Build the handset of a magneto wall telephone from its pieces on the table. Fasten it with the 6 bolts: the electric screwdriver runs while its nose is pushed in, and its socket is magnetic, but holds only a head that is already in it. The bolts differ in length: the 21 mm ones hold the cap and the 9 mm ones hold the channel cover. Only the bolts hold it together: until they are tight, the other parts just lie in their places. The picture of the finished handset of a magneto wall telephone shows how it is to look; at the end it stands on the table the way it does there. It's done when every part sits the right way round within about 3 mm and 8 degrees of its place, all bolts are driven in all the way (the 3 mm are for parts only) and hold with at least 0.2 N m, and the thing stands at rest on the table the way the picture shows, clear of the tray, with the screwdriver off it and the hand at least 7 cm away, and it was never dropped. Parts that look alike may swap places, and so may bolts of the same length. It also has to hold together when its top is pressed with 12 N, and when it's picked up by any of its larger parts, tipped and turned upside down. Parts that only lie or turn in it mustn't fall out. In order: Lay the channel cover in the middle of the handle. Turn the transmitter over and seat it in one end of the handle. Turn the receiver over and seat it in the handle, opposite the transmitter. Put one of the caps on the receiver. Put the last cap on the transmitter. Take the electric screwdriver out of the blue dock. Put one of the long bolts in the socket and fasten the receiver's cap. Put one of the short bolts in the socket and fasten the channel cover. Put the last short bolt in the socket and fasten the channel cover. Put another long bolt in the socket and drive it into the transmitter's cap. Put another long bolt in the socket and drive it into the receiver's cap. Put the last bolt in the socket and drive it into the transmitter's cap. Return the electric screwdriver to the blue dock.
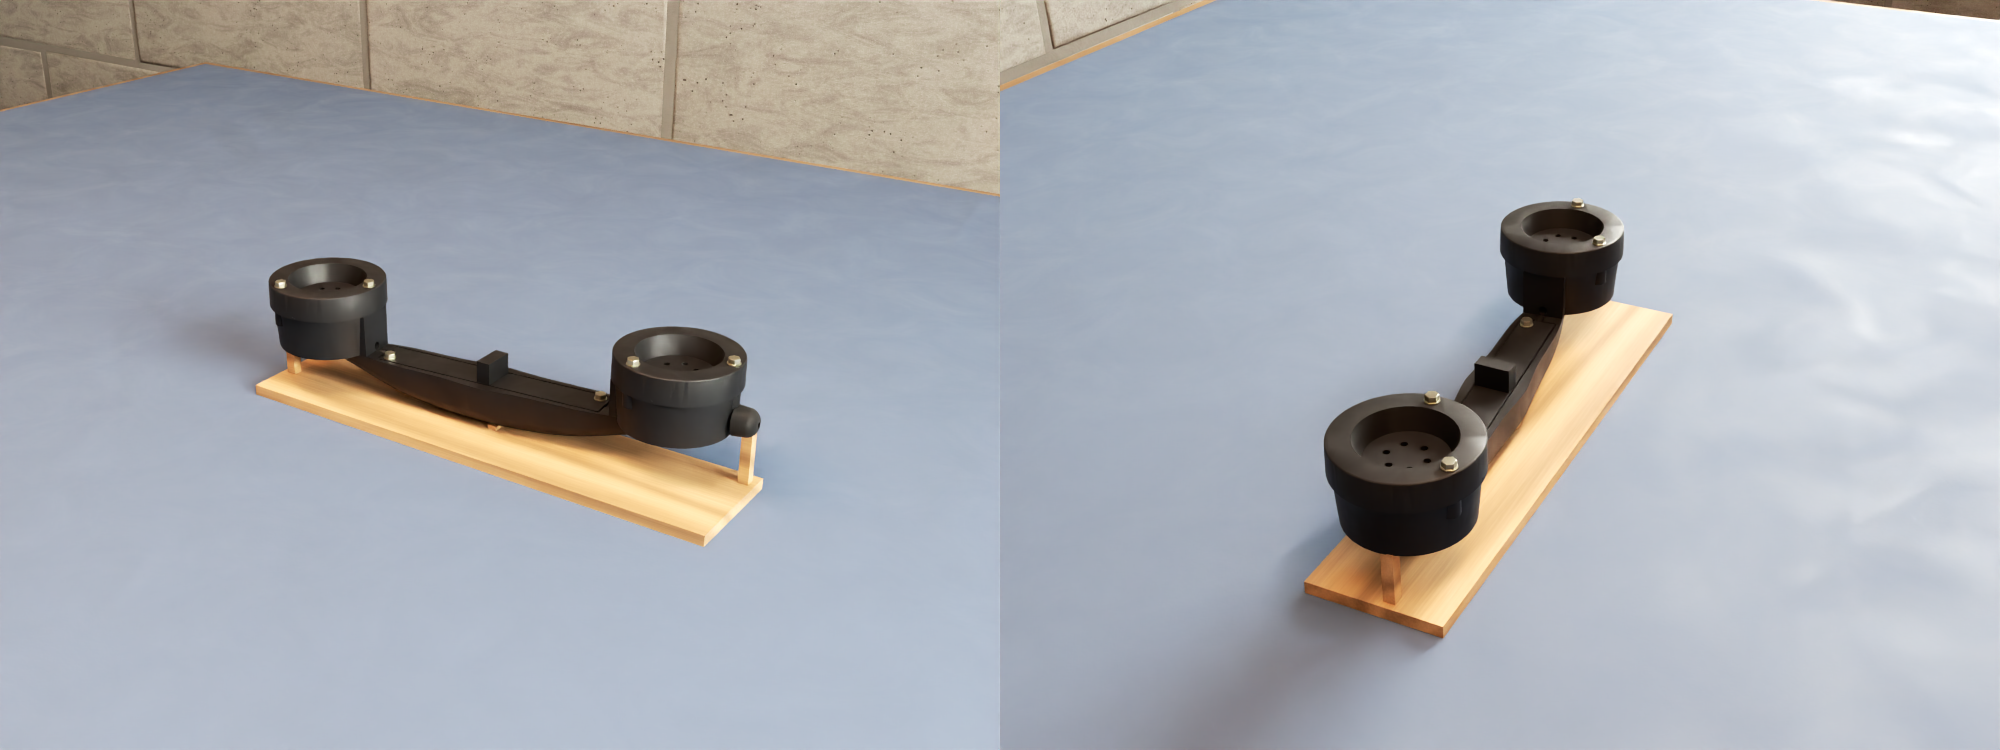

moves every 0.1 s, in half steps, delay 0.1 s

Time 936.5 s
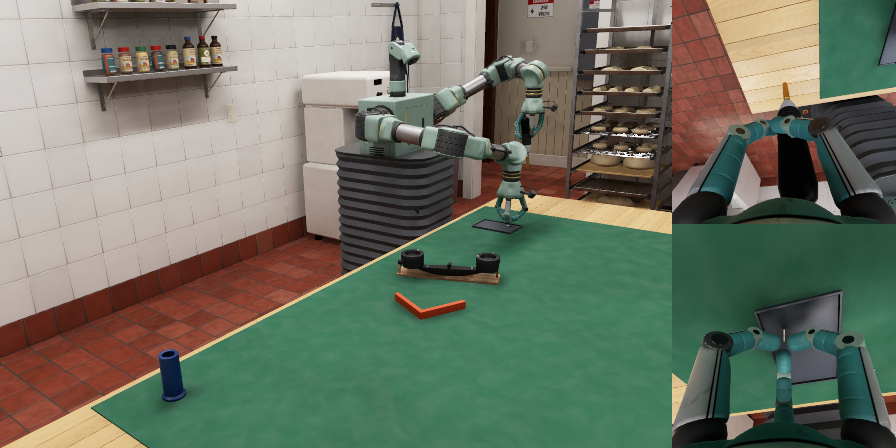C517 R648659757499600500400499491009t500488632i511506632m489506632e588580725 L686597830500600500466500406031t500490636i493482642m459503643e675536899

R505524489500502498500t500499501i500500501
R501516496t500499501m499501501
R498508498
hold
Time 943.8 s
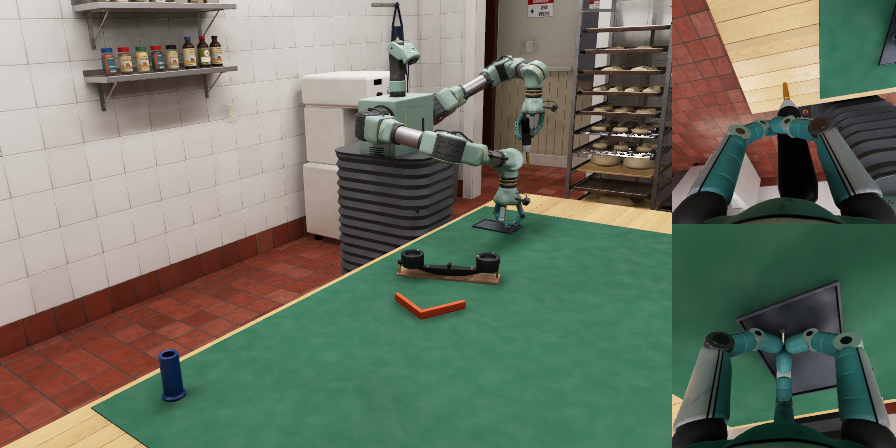C517 R645664758500600500400500503002t500490630i508505630m492504630e586584724 L686597830500600500466500406031t500490636i493482642m459503643e675536899

Ri497499499m503499499
Rt500500501i499499500m501500500
hold
R498496500t500501500i498499499m501499500
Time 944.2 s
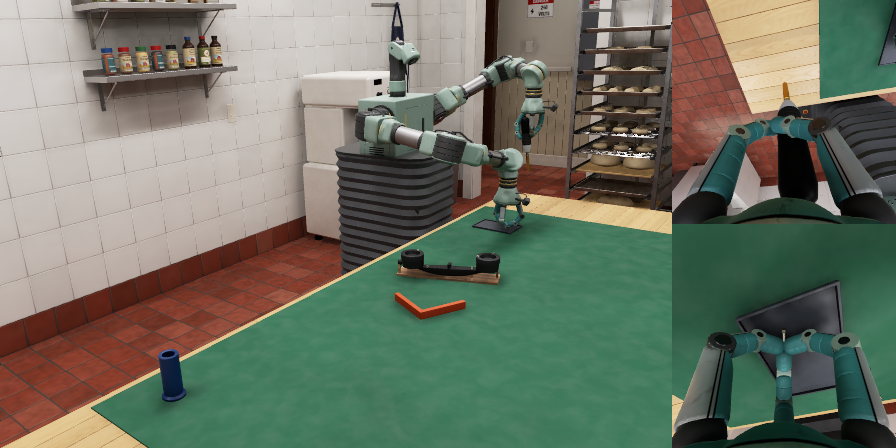C517 R645664758500600500400500503000t500491630i507504630m493504630e586584724 L686597830500600500466500406031t500490636i493482642m459503643e675536899

R498492498
R498486498t500501500i498499499
R498478498
R498474500
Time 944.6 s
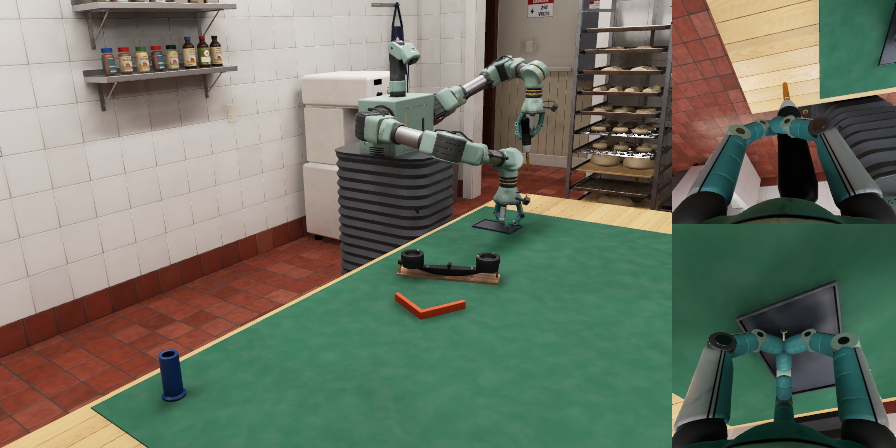C517 R645663758499600500400499503000t500491631i507504630m493504630e586584724 L686597830500600500466500406031t500490636i493482642m459503643e675536899

R496474501
R496474501
R496476499
R496480499
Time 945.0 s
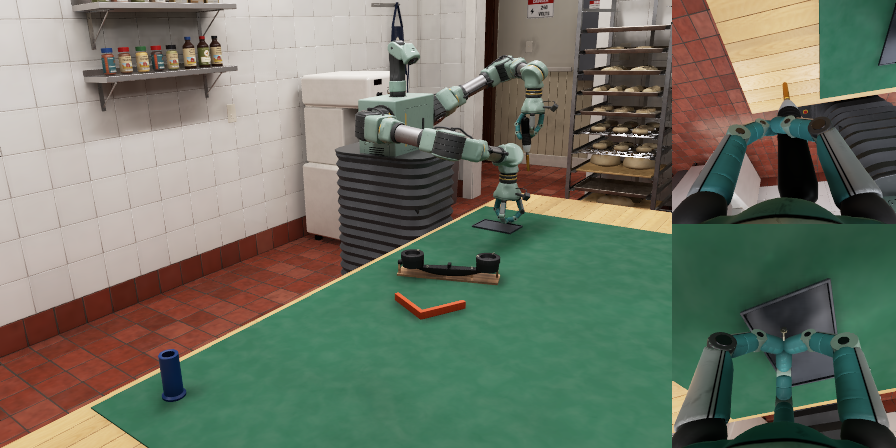C517 R644659758500600500400500503000t500491631i507504631m493504630e586581723 L686597830500600500466500406031t500490636i493482642m459503643e675536899

R496488501
hold
hold
hold
hold
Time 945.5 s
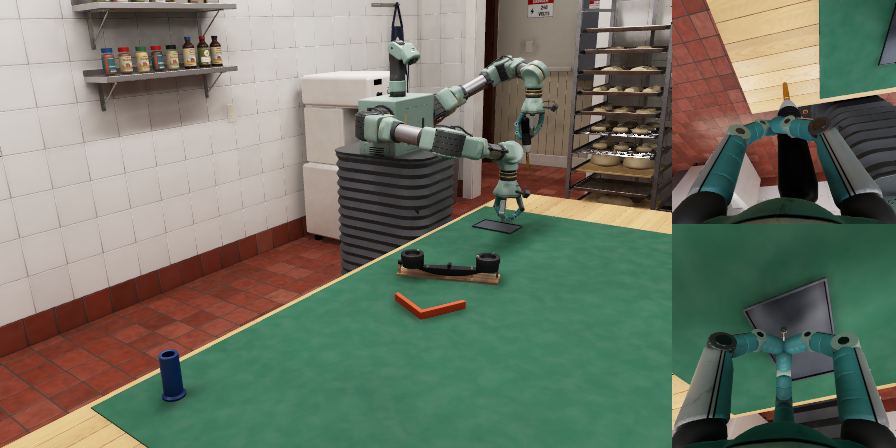C517 R644658758500600500400500503000t500491631i507504631m493504630e586580723 L686597830500600500466500406031t500490636i493482642m459503643e675536899

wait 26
R496494499501496496500 L495494497
R496482499510476486500 L487488482498498502500
R496470499518454473500 L478480463499498504500
R495462497521438463500 L467472440497496507500
R495460495520434457500 L459468423495496509500
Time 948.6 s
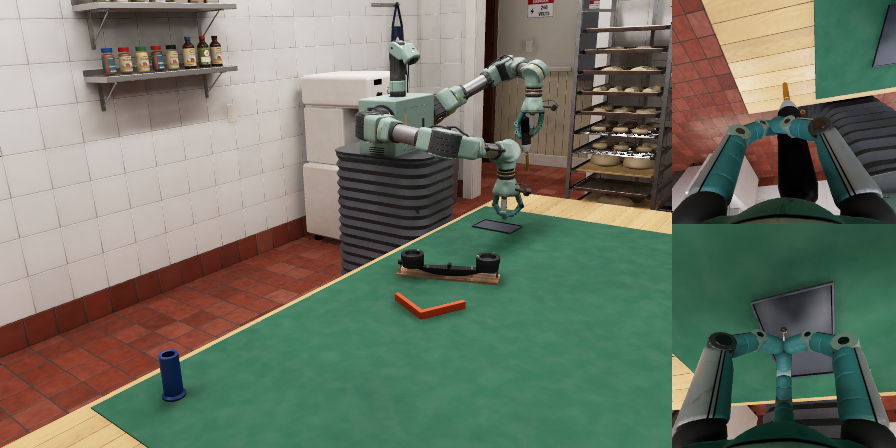C517 R645655758508599507401509488000t500491631i507504631m493504630e582580720 L684595826499600499467499406031t500490636i493482642m459503643e675535898

R493460495518434455500m502499499 L453466412494494511500
R495460495515436451500 L448466406494494511500
R493460495513436448500 L448464402494492511500
R491462495510438446500 L445464399494492511500
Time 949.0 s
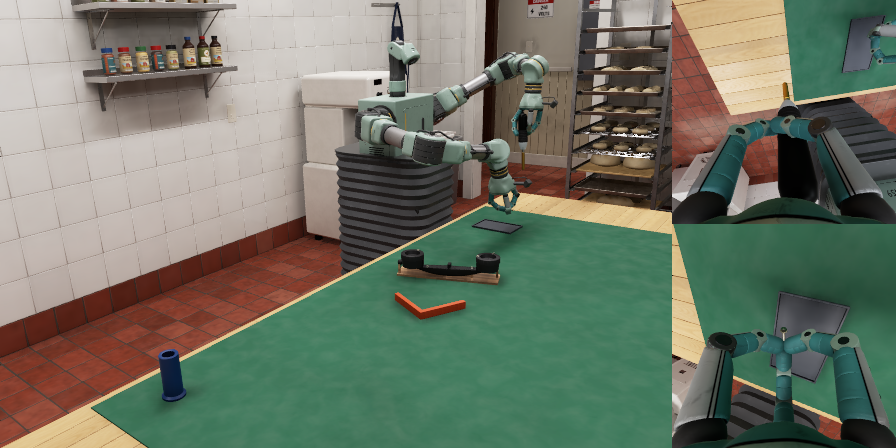C517 R645648758528593523418536455000t500491631i507504631m493504630e569582712 L677590812493600496470494405031t500490636i493482642m459503643e676532886

R489462494506440443500 L447466399494492513500
R487464492504442441500 L449468398494494513500
R486464488499446437500 L451468400494494513500
R484466488497448436500 L449466400494494513500
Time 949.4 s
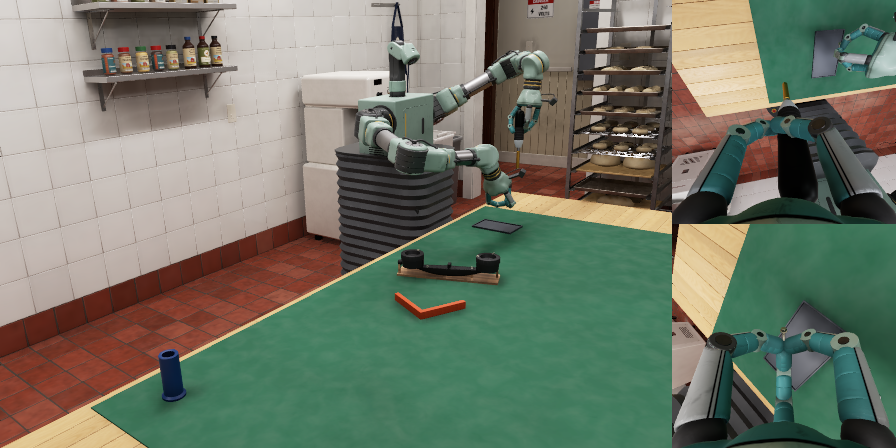C517 R644642757545580539454559433000t500491631i507504631m493504630e554587706 L668585794486599492475489404031t500490636i493482642m459503643e675530871

R482468486494452432500 L448470402494492513500
R480468487492456430500 L446474405494492511500e477498408
R478470487489460427500 L446488407494492511500
R476470487487462427500 L451498410494494511500
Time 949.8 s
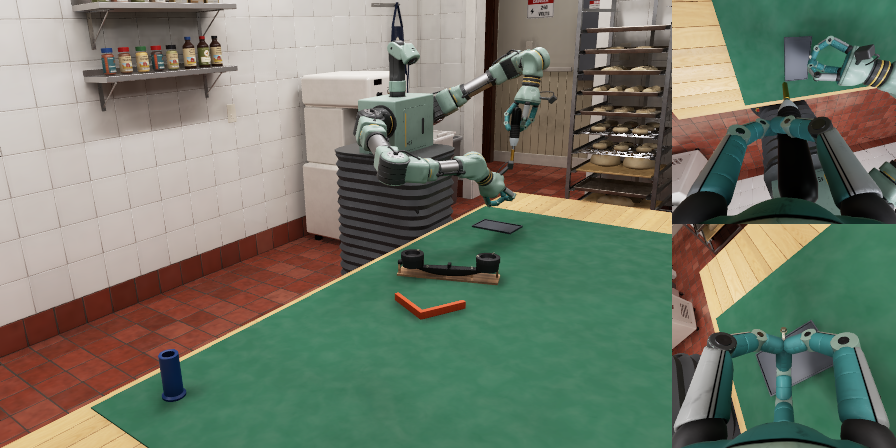C517 R642636755560561552499566425000t500491631i507504631m493504630e540594704 L659581777480597489480485403031t500490636i493482642m459503643e672529856

R476472487485466425500 L456510417495494511500
R478472487484472432500 L464514430495496511500
R485482492489482451500 L472512445497496508500
L480508462497498507500
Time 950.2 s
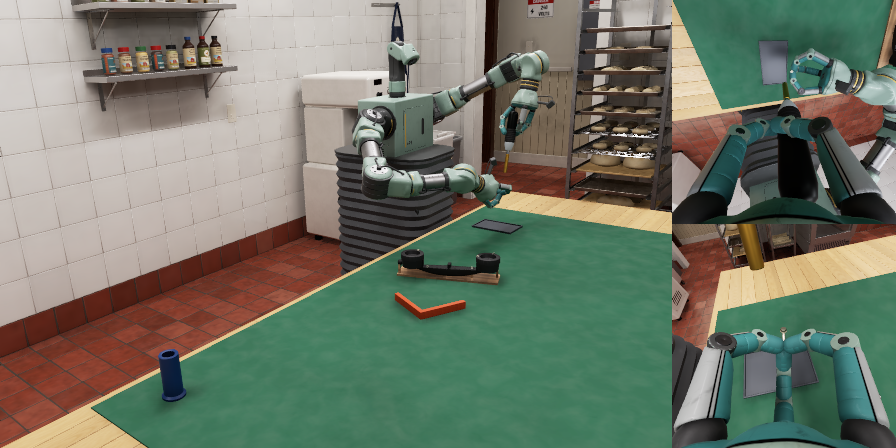C517 R638632752570538560538552423000t500491631i507504631m493504630e528604706 L652583763474596486484481403031t500490636i493482642m459503643e669532843

L489500479
hold
R501496504
hold
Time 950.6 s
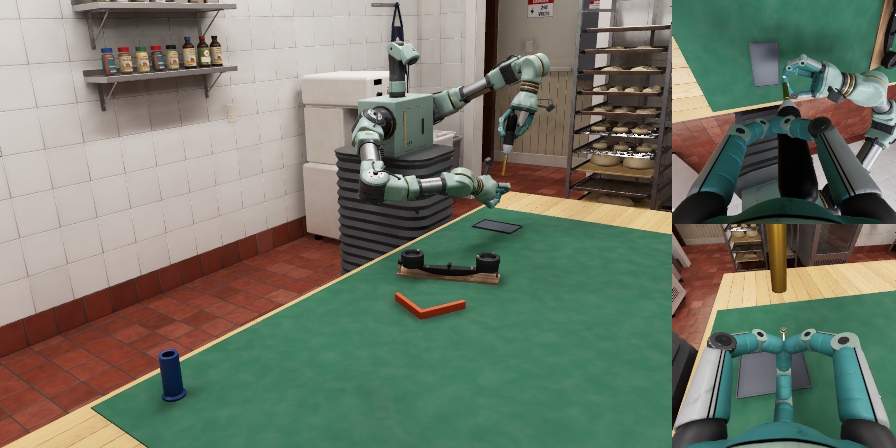C517 R638631752571534561543548423000t500491631i507504631m493504630e526608707 L650584759472595485485480403031t500490636i493482642m459503643e668534838

hold
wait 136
L501500504
L500510500
L500522498
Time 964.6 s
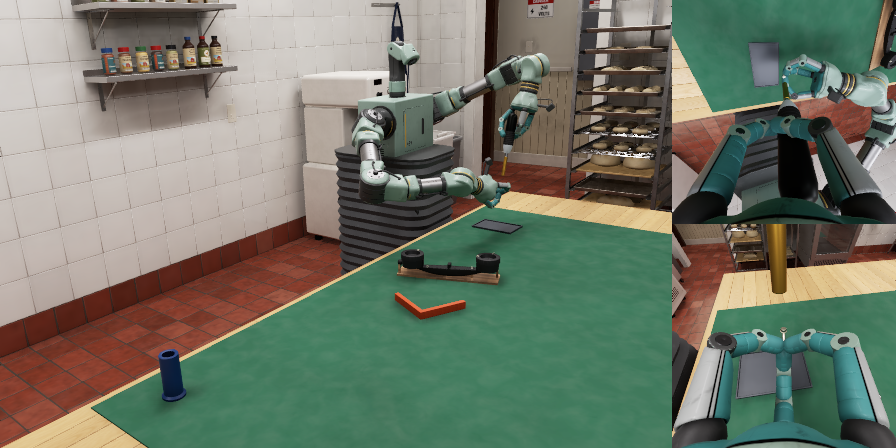C517 R638631752571534561543548423000t500491631i507504631m493504630e526608707 L650584759473595485485480403031t500490636i493482642m459503643e668534838

L497530496
L495532497
L493528497
L494522499
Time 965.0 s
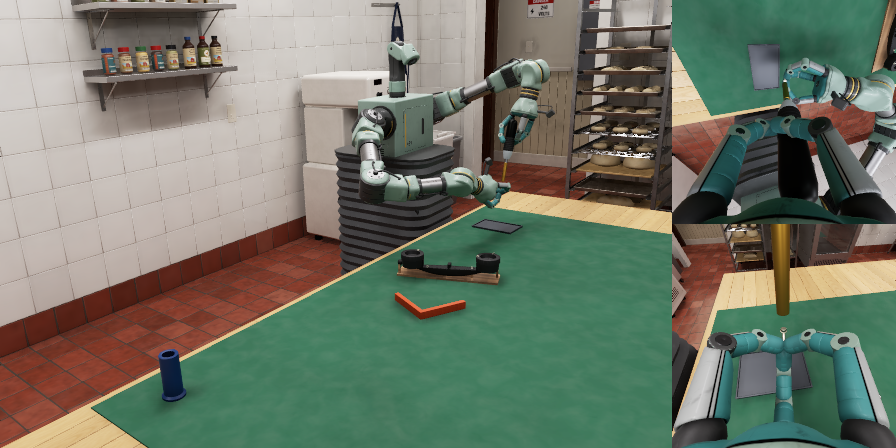C517 R638631752571534561543548423000t500491631i507504631m493504630e526608707 L650590758473595485485480403031t500490636i493482642m459503643e669537837

hold
hold
L499498504
hold
hold
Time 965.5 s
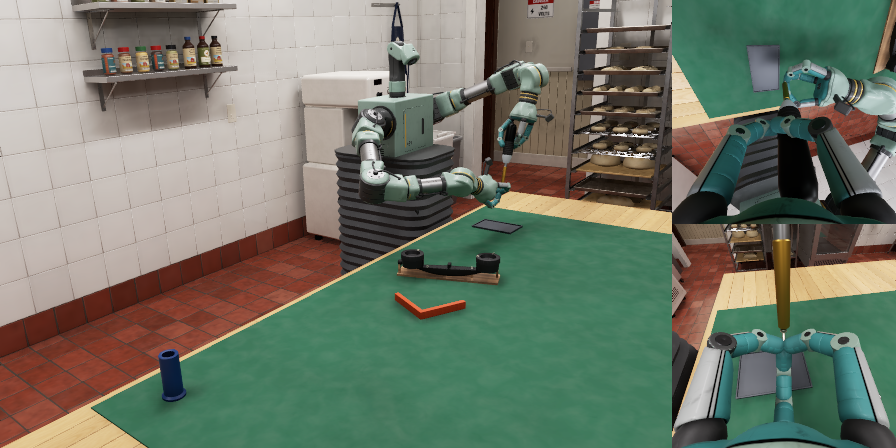C517 R638631752571534561543548423000t500491631i507504631m493504630e526608707 L649592757473595485485480403031t500490636i493482642m459503643e669538837

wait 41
L498496502
hold
L498500502
L498502502
hold
L498500502
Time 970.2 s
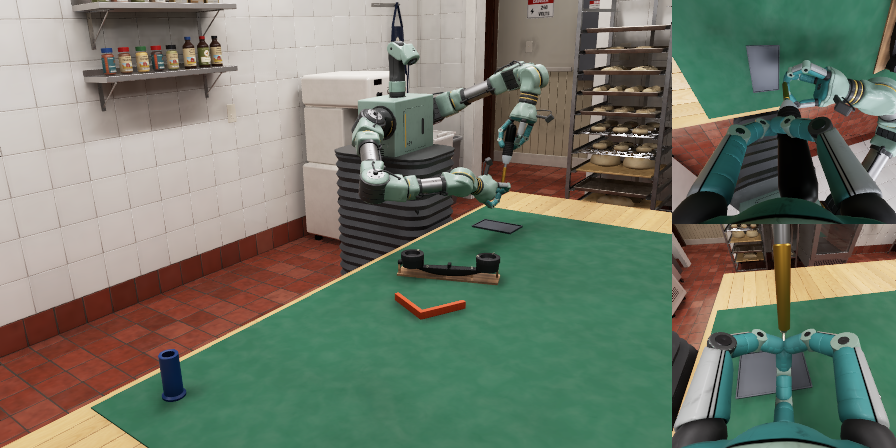C517 R638631752571534561543548423000t500491631i507504631m493504630e526608707 L649593757473595485485480403031t500490636i493482642m459503643e669539837

Rt500502500i497498499m503499499
Rt500502499i496498498m503498498
Rt500503498i495497497m505497497
Rt500504498
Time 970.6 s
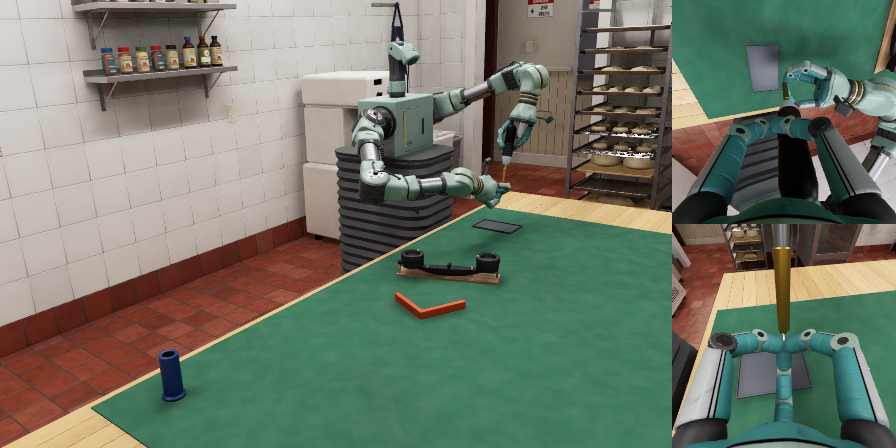C517 R638631752571534561543548423000t500492631i507504631m493504631e526608707 L649593757472595485485480403031t500490636i493482642m459503643e669539836

Rm506497496
hold
Ri495496496m506496496
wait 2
L498496502498508498500
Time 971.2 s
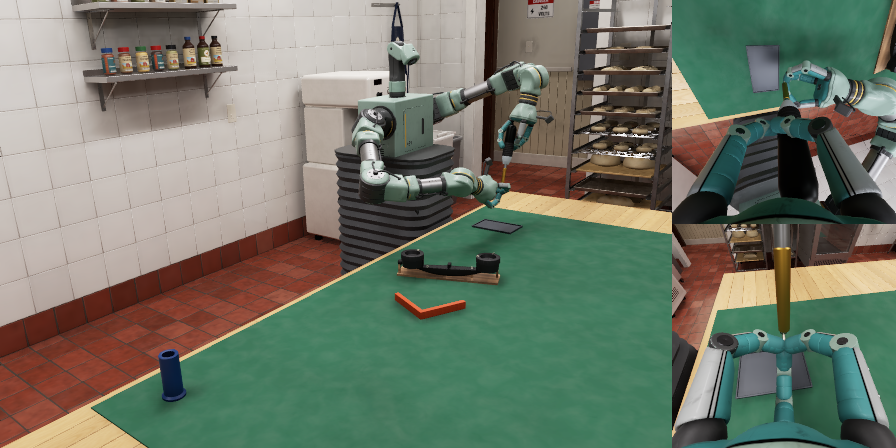C517 R638631752571534561543548423000t500492631i507504631m493504631e526608707 L649593757472595485485480403031t500490636i493482642m459503643e669539836

L498494500495518497500
L498492498493530495500
L497490496491540493500
Rm506496496 L497492494491544493500
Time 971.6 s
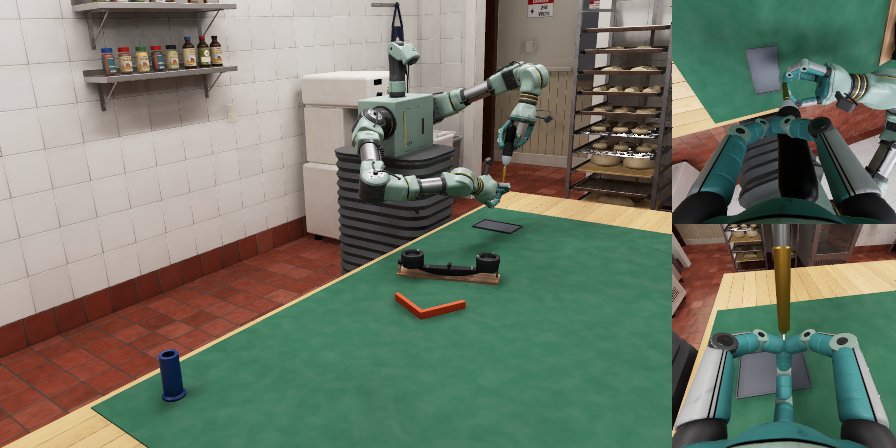C517 R638631752571534561543548423000t500492631i507504631m494504631e526608707 L649593756473595486474478406031t500490636i493482642m459503643e669539836

Rt500504498 L495496495491546493500
Ri494496496 L493498497493546493500
L493496497493546493500
L496494501495524495500
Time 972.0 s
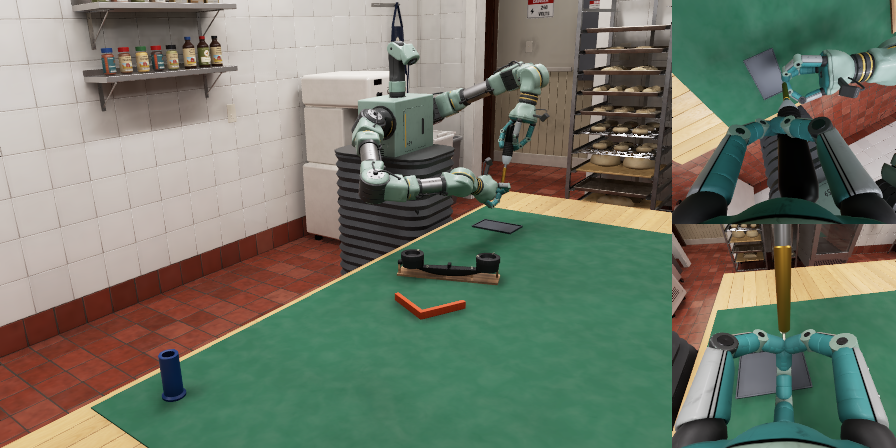C517 R638631752571534561543548423000t500492632i507504632m494504631e526608707 L648593755473596488449476417031t500490636i493482642m459503643e667539833

Rm505497497 L501492506500496500500
Rt500503498i497497497m503498498 L505494509505470505500
L506496511507456507500
L506498511507452509500
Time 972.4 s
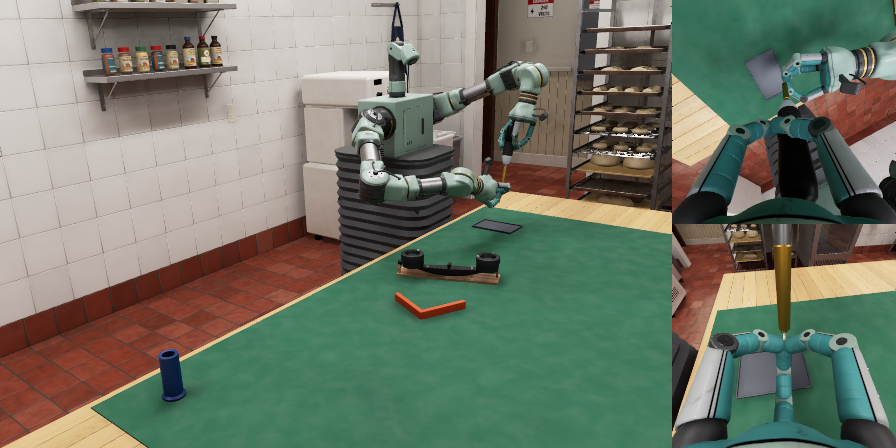C517 R638631752571534561543548423000t500492632i507504632m494503631e526608707 L648592755473596488450476417031t500490636i493482642m459503643e667538832

L504500512507452509500
L504500512507454509500
L502500514509454509500
L502498514509454507500
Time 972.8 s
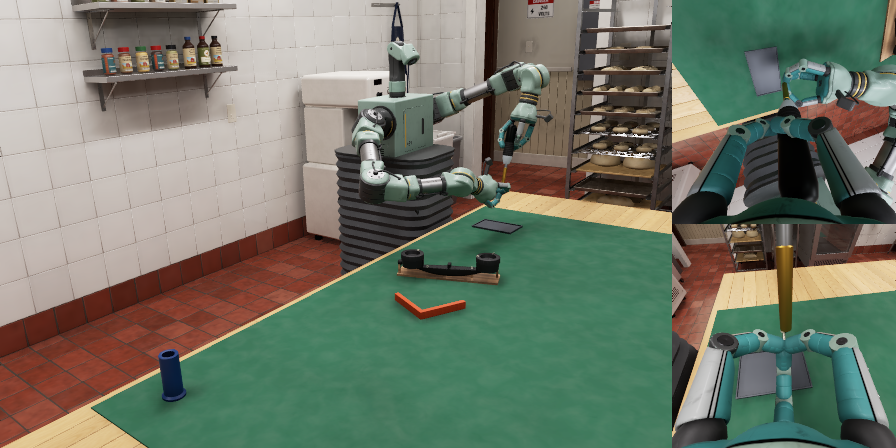C517 R638631752571534561543548423000t500492632i507504632m494504631e526608707 L649593756472595485476478405031t500490636i493482642m459503643e669539835

L502498514509454507500
L500496514507454507500e506494515
L500496514507454509500
L498496514507454509500
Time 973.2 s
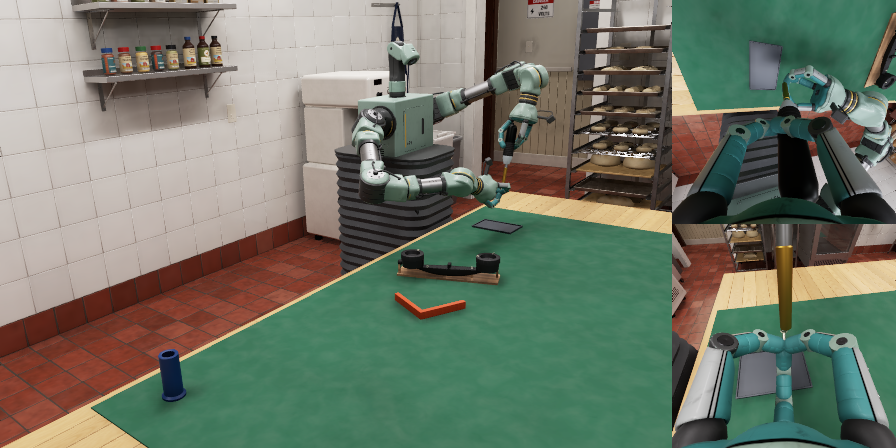C517 R638631752571534561543548423000t500492632i507504632m494504631e526608707 L650593758473595483503483402031t500490636i493482642m459503643e670539838

L498496512509454509500
L498496512509454507500
L496496513509454507500
L496496513507454507500
